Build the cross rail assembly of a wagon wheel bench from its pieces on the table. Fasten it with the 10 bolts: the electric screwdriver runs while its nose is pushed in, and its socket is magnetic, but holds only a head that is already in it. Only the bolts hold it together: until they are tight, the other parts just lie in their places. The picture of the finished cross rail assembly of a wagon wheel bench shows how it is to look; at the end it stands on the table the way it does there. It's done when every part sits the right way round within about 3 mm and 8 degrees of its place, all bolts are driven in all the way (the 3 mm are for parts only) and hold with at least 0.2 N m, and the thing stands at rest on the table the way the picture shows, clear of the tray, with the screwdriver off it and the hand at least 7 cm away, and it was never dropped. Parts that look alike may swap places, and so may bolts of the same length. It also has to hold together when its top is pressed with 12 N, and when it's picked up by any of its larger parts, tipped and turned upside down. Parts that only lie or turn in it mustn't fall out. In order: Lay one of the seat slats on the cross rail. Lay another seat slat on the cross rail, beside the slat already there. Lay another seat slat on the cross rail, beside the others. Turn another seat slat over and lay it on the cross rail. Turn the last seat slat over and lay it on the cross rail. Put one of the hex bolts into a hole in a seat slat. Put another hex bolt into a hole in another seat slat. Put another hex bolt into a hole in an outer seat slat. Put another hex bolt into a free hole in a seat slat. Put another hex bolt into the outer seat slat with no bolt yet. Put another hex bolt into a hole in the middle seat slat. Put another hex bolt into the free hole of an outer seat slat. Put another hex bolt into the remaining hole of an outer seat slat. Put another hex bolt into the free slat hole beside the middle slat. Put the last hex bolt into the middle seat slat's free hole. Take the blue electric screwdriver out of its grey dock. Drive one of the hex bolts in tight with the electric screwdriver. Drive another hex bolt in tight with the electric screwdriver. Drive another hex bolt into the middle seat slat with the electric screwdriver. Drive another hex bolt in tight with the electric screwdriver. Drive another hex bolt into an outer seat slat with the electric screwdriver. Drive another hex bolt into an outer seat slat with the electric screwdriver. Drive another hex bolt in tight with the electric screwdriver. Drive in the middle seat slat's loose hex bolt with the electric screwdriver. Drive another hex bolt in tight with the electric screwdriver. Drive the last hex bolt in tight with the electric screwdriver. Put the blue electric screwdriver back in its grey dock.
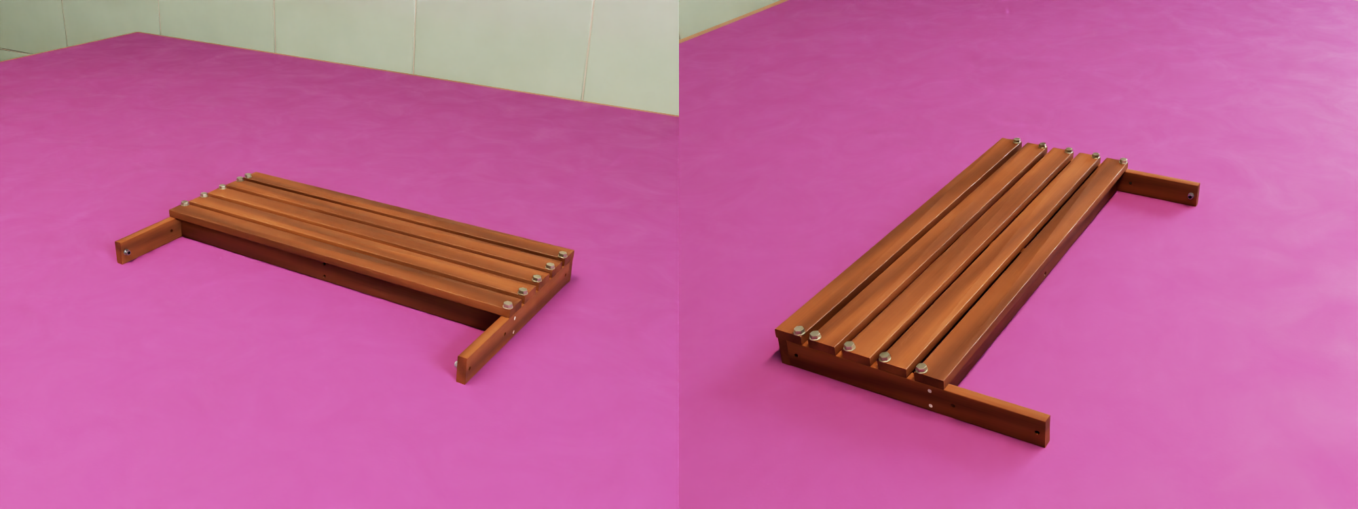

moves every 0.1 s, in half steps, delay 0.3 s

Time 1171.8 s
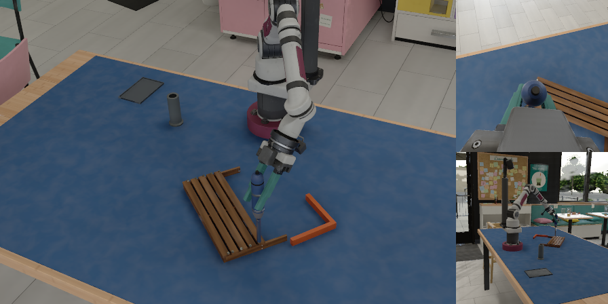C538 R500740508455581463436500577030

hold
hold
hold
hold
R500508500
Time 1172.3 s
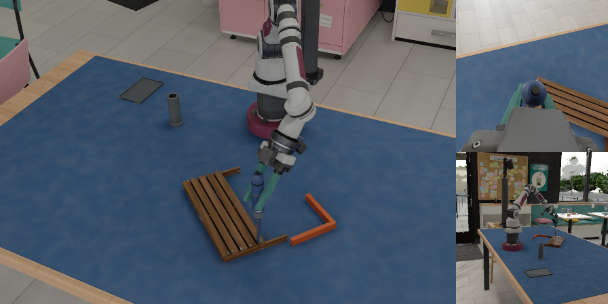C538 R500740508455581463436500577030

hold
hold
hold
hold
hold
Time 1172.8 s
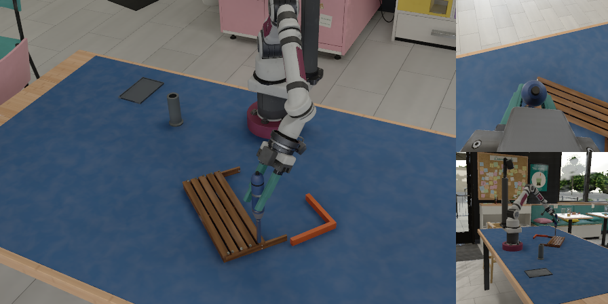C538 R500740508455581463436500577030

R498508500
hold
hold
hold
R500508500
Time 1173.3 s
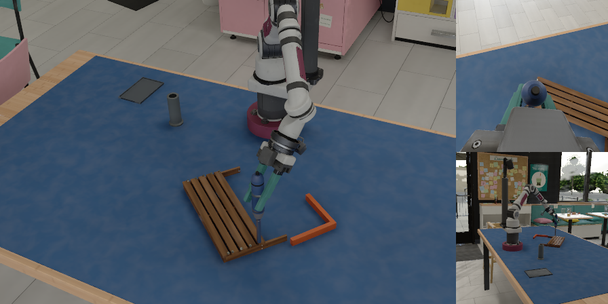C538 R500740508455581463436500577030

hold
hold
hold
R500508500
hold
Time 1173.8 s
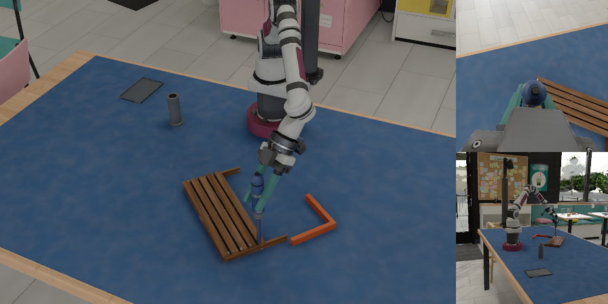C538 R500741508455581463436500577030

hold
hold
R500508500
hold
hold
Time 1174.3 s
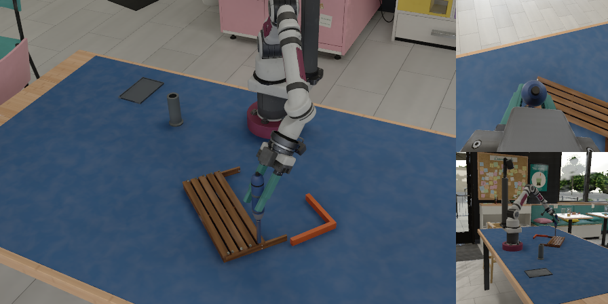C538 R500741508455581463436500577030

R500508500
hold
hold
R498508500
hold
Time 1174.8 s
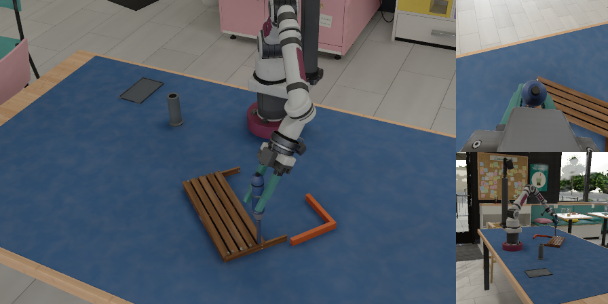C538 R500741508455581463436500577030

R500508500
R500508500
hold
hold
R500508500
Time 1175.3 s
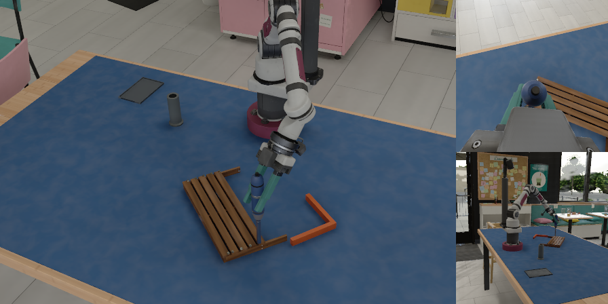C538 R500741508455581463436500577030

hold
hold
hold
hold
hold
